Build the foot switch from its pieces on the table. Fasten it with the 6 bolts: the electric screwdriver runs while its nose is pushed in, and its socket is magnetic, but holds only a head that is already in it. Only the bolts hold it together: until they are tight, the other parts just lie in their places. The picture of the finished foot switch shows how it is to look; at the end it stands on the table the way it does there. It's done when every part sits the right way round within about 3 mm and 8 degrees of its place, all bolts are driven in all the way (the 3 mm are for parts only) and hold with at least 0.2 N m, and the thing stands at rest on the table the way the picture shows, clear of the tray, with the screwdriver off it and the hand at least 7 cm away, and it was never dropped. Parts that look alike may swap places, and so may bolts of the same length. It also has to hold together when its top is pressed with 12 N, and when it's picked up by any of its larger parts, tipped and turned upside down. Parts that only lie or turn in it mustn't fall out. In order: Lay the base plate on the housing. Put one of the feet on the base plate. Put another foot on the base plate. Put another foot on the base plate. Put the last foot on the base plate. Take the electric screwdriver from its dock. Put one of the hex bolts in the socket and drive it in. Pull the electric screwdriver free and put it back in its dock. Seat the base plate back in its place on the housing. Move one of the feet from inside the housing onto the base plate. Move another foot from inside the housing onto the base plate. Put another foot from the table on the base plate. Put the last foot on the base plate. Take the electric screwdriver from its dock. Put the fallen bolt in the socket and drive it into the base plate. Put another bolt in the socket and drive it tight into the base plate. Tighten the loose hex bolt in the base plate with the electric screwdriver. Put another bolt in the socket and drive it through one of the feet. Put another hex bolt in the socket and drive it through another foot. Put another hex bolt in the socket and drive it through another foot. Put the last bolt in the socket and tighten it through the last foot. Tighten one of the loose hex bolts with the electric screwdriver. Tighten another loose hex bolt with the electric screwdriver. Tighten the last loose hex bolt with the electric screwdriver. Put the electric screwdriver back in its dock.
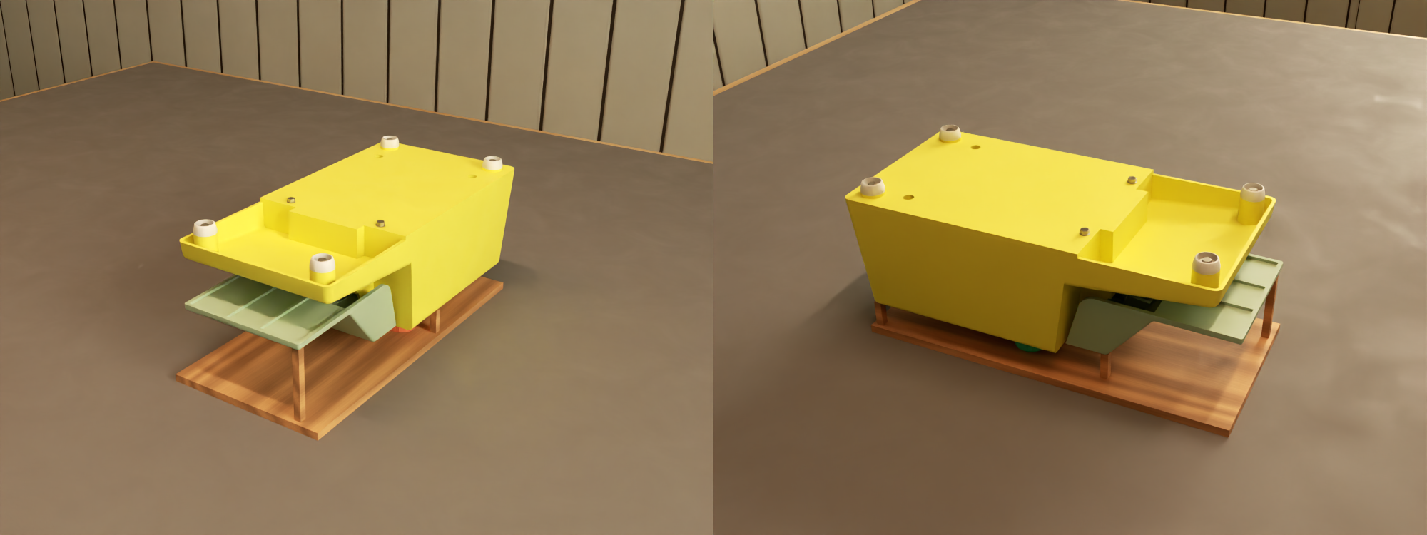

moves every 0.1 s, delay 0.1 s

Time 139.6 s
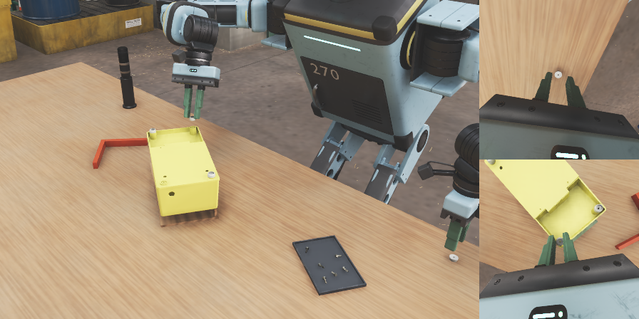C530 R471628521489590459403500526015e451585616 L609655431500600501571499571028e680584455

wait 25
R500502500
R500505500
R500509500
R500511500
R500510500
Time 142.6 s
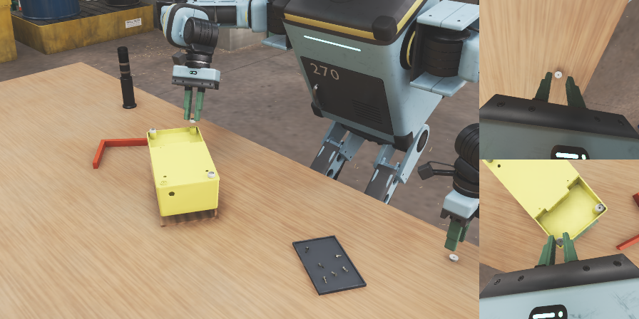C530 R471630521489590459403500526015e451586616 L609655431500600501571499571028e680584455

R500508500
R500505501
R500503500
hold
